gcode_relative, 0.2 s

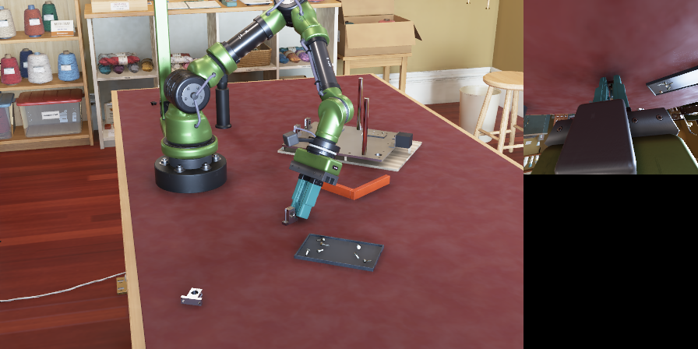R 192 -269 18, -42 -24 -88, 51 -86 0, 12. Camera -162 -1522 617, 20 91 -37, 98 -22 -1

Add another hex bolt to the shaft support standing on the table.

G91 G1 X0.5 Y0.3 Z2.7
